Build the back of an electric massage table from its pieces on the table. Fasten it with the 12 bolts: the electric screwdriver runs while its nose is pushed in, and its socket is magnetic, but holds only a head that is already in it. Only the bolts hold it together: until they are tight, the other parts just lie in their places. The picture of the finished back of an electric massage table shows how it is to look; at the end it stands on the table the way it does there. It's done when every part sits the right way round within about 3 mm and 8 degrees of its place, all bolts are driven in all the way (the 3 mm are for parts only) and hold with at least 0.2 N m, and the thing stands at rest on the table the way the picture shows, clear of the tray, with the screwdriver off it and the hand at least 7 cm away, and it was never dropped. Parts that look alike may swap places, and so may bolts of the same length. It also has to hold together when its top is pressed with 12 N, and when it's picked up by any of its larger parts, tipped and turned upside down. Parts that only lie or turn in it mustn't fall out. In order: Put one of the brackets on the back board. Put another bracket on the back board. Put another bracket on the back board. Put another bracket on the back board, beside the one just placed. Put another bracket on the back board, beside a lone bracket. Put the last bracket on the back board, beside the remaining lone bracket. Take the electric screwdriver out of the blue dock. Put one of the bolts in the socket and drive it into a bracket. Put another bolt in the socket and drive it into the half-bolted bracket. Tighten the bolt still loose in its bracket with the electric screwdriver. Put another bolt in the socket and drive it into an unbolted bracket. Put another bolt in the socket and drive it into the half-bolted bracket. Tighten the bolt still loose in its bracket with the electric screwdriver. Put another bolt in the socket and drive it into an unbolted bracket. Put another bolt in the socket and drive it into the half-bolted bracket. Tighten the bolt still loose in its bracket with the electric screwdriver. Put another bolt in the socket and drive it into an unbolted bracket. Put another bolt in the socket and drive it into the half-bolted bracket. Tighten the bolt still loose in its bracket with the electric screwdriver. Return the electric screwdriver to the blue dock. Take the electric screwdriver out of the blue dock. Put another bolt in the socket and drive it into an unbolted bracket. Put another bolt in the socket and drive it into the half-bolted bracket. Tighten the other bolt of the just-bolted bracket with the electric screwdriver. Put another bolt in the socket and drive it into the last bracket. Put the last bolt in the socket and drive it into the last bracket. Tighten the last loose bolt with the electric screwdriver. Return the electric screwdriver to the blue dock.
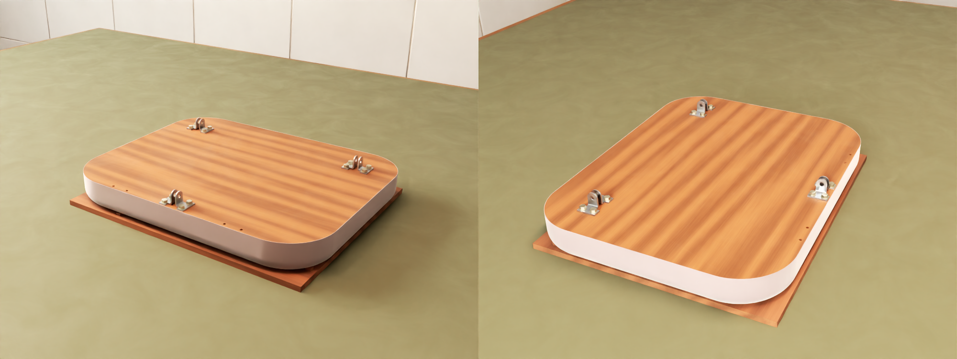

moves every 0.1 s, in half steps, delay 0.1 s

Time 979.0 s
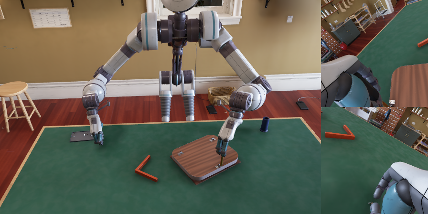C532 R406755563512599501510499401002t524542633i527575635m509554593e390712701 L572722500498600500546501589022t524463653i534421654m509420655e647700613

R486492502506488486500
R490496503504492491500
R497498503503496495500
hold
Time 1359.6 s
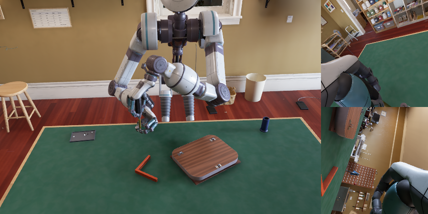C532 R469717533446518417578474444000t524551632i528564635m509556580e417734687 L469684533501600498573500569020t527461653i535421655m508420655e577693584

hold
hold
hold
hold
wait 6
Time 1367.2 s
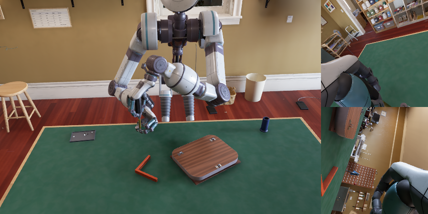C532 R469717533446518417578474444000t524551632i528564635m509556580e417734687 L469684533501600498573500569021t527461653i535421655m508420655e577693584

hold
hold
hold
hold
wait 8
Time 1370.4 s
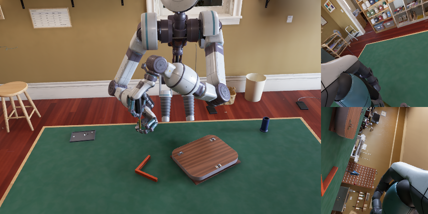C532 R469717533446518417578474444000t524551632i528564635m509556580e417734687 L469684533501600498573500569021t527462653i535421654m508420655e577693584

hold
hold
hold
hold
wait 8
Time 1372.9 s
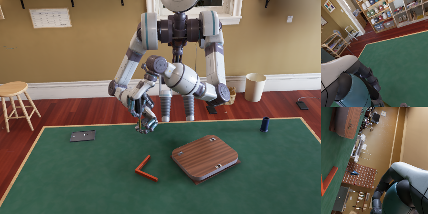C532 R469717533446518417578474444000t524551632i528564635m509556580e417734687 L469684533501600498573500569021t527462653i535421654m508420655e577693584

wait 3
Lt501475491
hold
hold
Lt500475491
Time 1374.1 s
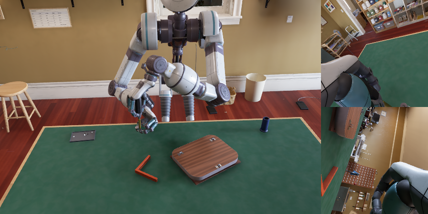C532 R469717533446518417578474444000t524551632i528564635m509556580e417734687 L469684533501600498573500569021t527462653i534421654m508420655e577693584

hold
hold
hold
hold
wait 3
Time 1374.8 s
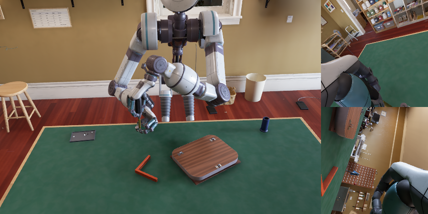C532 R469717533446518417578474444000t524551632i528564635m509556580e417734687 L469684533501600498573500569021t527462653i534421654m508420655e577693584

hold
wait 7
Li498513496
hold
hold
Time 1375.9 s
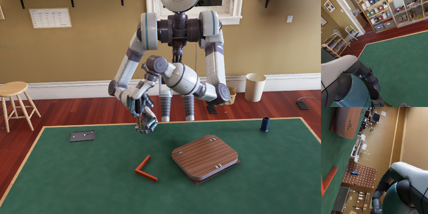C532 R469717533446518417578474444000t524551632i528564635m509556580e417734687 L469684533501600498573500569021t527462653i535421654m508420655e577693584

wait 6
R504500505t501501499i500499499m500500502 L501488502e506488492
R506498513t500496500i499505500m500499507 L502476501500502500500e514474484
R504498524505500503500t500491501i498510500m500498510 L511454503500504500500e531448471
R500496531512502507500i499510500m500499510 L522440506500508500500e552424461
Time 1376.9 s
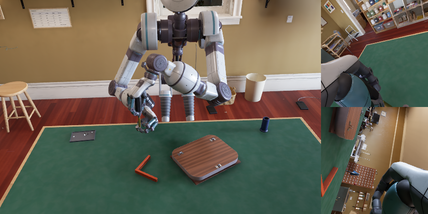C532 R469717535446518418578474443000t524549632i528567635m509555585e418735688 L470681534501600498573500568021t527462653i535421654m508420655e578691582

R485494535522504513500 L539424506500510500500e575402455
R466498536534506518500 L554420506500510500500e583402463
R447504533546506523500t500499500 L569424508501510502500e591414475
R431508529552504525500 L579434516502512501500
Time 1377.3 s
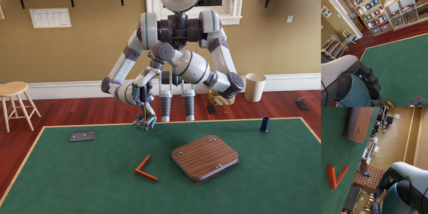C532 R463717543441528424578497438002t524542633i527575635m509554593e401723682 L480665535501600497578501562020t527462653i535421654m508420655e596669573

R423512527559502525500 L590450519502512501500e582474504
R423512527561502527500 L595460522502512499500
R424514527563500524500 L603472520502510499500
R426518526564496522500 L605482521502510499500i497512496m500514494
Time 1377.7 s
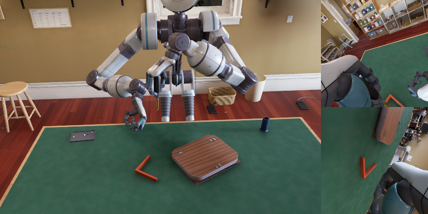C532 R448721549434544439575536445002t524542633i527575635m509554593e383704670 L499657539501600497583501556020t527461653i535421654m508420655e612666575

R424520525563494518500 L607492520502510499500
R421520524562492516500 L605498521502512499500
R418520525563490510500 L603508521502512499500
R416520527564486505500 L604516523502512499500
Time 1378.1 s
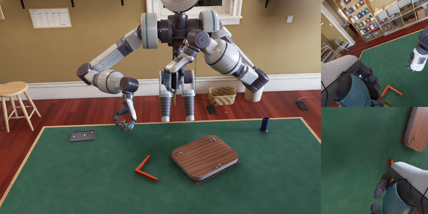C532 R434725555432557454573561468002t524542633i527575635m509554593e375692664 L517656543500600497587501550021t527461653i535421654m508420655e626668581

R416522527563484501500 L603526521502510499500
R418524527562484498500 L600534518502510499500
R416526527559482490500e487470491 L596544517502512499500
R414526526558480484500 L594550516501512498500
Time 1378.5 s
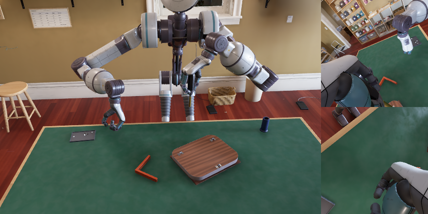C532 R416731562438574475575566510002t524542633i527575635m509554593e368678660 L540663547500600497591501542020t527461653i535421654m508420655e648675596

R410528527554478477500 L587556515501512498500
R410530527550476470500 L583562515502510499500e559536577
R410532529544476463500 L575570515502510499500
R411534531538476458500 L566580515500510500500
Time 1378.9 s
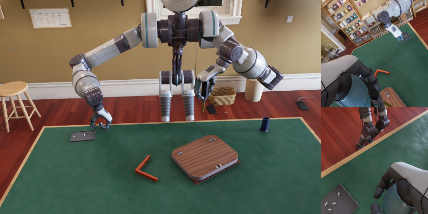C532 R401737568454589492580545540002t524542633i527575635m509554593e367674660 L555674550500600497593501536020t527461653i535421654m508420655e658680608

R412538528531476454500 L556586514499512498500
R416544527526478449500e501500489 L547592512501512498500
R425546523517482450500e502498483 L539596508501510498500
R437542519513486455500e502496479 L533600506502510499500
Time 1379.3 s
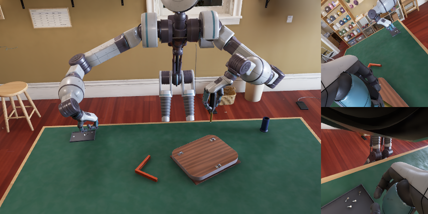C532 R385746575487599506580507559002t524542633i527575635m509554593e367674660 L567693552500600497596500528020t527461653i535421654m508420655e667686623

R458534514507490465500e505498480 L524594504500510500500
R474522509502494479500 L517584502500510500500
R487512506501498489500 L511560501
L505540503500504500500
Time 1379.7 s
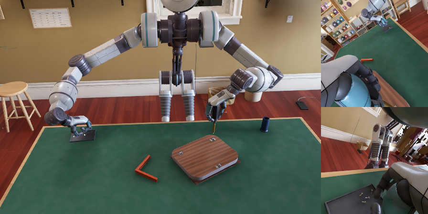C532 R378752578510599510576486564002t524542633i527575635m509554593e367674656 L571713553500600498598500521020t527461653i535421654m508420655e670692634

L501518502
hold
hold
hold
hold
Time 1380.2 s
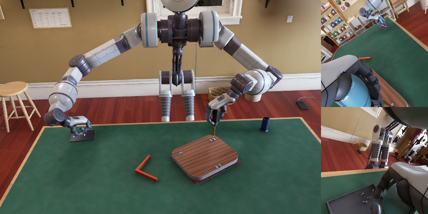C532 R378752578510599510576486564002t524542633i527575635m509554593e367674656 L571715553500600497598501521020t527461653i535421654m508420655e670693635

hold
hold
hold
hold
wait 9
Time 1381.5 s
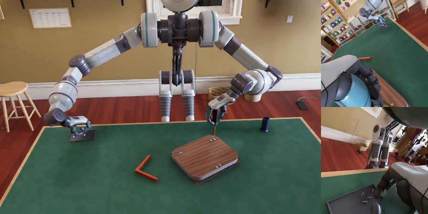C532 R378752578510599510576486564002t524542633i527575635m509554593e367674656 L571715553500600497598500521020t527461653i535421654m508420655e670693635

hold
hold
Lm500515493
hold
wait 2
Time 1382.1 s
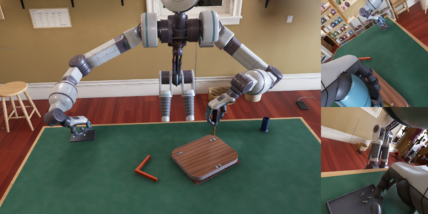C532 R378752578510599510576486564002t524542633i527575635m509554593e367674656 L571715553500600497598500521020t527462653i535422654m508420655e670693635

hold
hold
hold
hold
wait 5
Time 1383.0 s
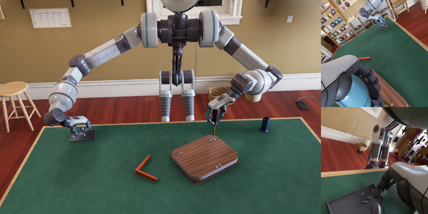C532 R378752578510599510576486564002t524542633i527575635m509554593e367674656 L571715553500600497598500521020t527462653i535422654m508420655e670693635

hold
hold
hold
hold
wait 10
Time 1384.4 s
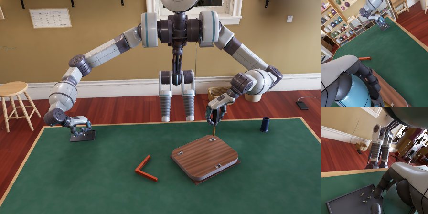C532 R378752578510599510576486564002t524542633i527575635m509554593e367674656 L571715553500600497598500521020t527462653i535422654m508420655e670693635

hold
hold
hold
hold
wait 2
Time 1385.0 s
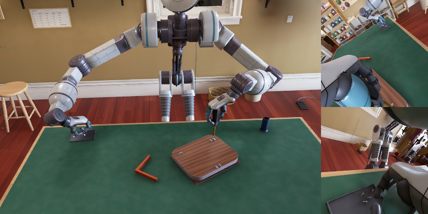C532 R378752578510599510576486564002t524542633i527575635m509554593e367674656 L571715553500600497598500521020t527462653i535422654m508420655e670693635

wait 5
Li497511497
hold
hold
R501500502 Lt497475491i497513496m500514494
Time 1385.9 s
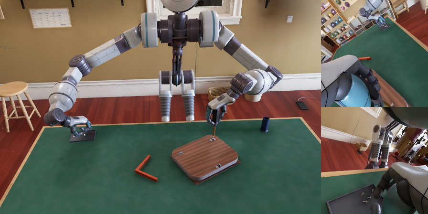C532 R378752578510599510576486564002t524542633i527575635m509554593e367674656 L571715553500600497598500521021t527461653i535421654m508420655e670693635

R501502502500498500500 L501500502
R499504504 L502502506
R498508509 L502506508498500501500
R497510513500498500500 L505510509
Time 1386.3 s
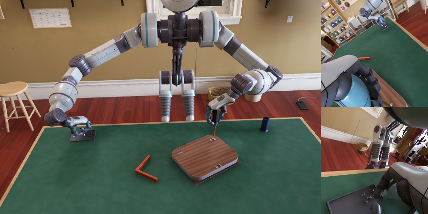C532 R378753579510599511575486564002t524542633i527575635m509554593e367674657 L572716554500600497598501521021t526461653i534421654m508419655e671693636

R498512515 L505512509498500501500
R498516515500496500500 L502512508498500501500
R497520513 L502512506
R498520509 L501510504
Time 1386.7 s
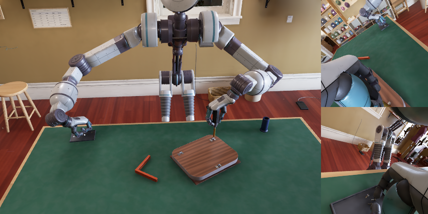C532 R377755581510599511574486566002t524542633i527575635m509554593e367674658 L572719555500600496598501521021t526461653i534421654m508419655e672693638

R499516504
R501514502 L500500500
R500510500
R500506500498498501500t500502500i500499500 L500500500
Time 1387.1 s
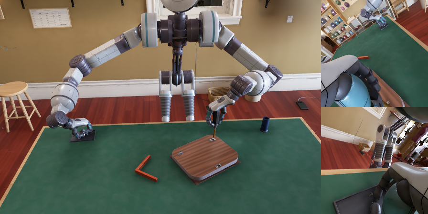C532 R377759582510599511574486566002t524542633i527575635m509554593e368675658 L573720556500600496598501521021t526461653i534421654m508419655e672693639

Rt500504501i500496501
R501504502500500500500
Rt500503501i500495500
Rt500503500i500495500
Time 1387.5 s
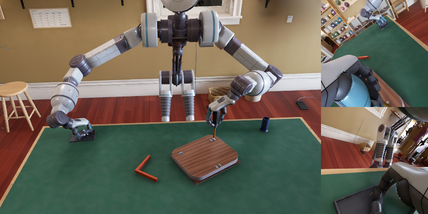C532 R377759582509599510574486566000t524547633i527571635m509554593e367675658 L573720556500600496598501521021t526461653i534421654m508419655e672694639

Ri501495500
Rt500498501i500499500
Rt500500499i500499499m499500499
Rt501502498i501497497m500500496
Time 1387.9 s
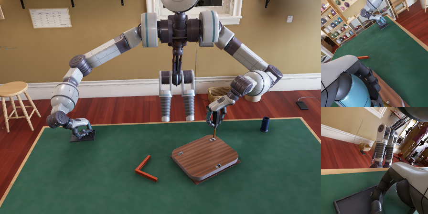C532 R377759582509599510574486566000t524547633i527568636m509554592e367675658 L573720556500600496598501521021t526461653i534421654m508419655e672694639

Rt501502499i501498498
Rt501503499i501497498m500500496
Ri500496498m500500496
Rt500504499m500500496
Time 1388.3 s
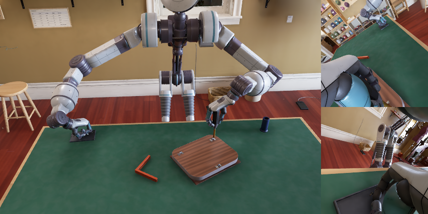C532 R377759582509599510574486566000t524547632i528568635m509554587e367675658 L573720556500600496598501521021t526461653i534421654m508419655e672694639

Rm500500496
Rm500500496
Rt501503499m500500496
Rm500500496
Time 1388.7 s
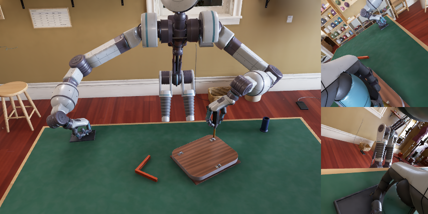C532 R377759582509599510574486566000t524548632i527568635m509554582e367675658 L572720556500600496598501521021t526461653i534421654m508419655e672694639

Rm500501497e526558512 Le494506502
hold
Rm500501499
hold
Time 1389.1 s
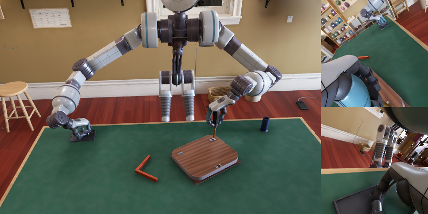C532 R377759582509599510574486566000t524548632i527568635m509555579e370682660 L573720556500600496598501521021t526461653i534422654m508419655e671694640

hold
hold
Rt500502500
Ri500498500
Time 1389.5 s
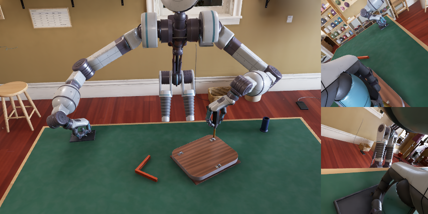C532 R377759582509599510574486566000t525550632i528566634m509556579e371682660 L572720556500600496598501521021t526461653i534422654m508419655e671694640

hold
Ri500497499
Rt500503500
Rt500503499
Ri501497499
hold
R500496500
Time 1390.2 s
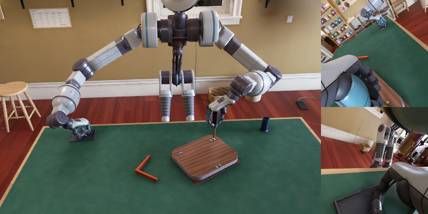C532 R377759582509599510574486566000t525550632i528566635m509556579e371682660 L572720556500600496598501521021t526461653i534422654m508419655e671694640

Ri500496498
R500504500
hold
hold
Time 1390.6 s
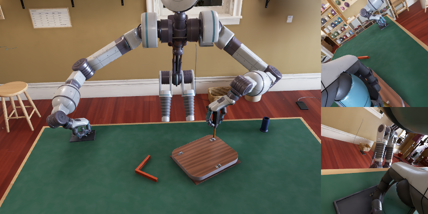C532 R377759582509599510574486566000t524550632i528565635m509556579e371682660 L572720556500600496598501521021t526461653i534422654m508419655e671694640

R500496500
hold
R500502500
hold
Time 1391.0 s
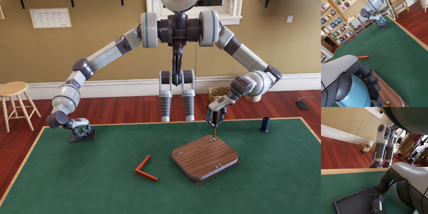C532 R377759582509599510574486566000t524550632i528565634m509556579e371682660 L572720556500600496598501521021t526461653i534422654m508419655e671694640

hold
R500496500
R500502500
hold
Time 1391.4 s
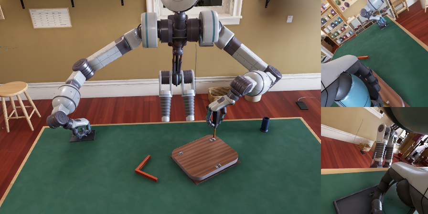C532 R377759582509599510574486566000t524550632i528565634m509556579e371682660 L572720556500600496598501521021t526461653i534422654m508419655e671694640

R500502500
R500490500
R500484500501500502500
R502484499502504506500 L499498502
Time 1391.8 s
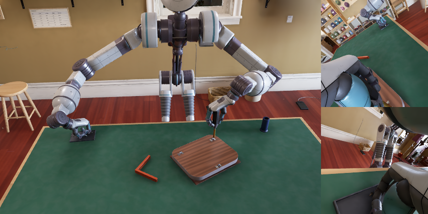C532 R377758582509599510574486566000t524550632i528565634m509556579e370682660 L572720556500600496598501521021t526461653i534422654m508419655e671694640

R506482498501510512500
R498502501499498498500 L500498500
hold
hold
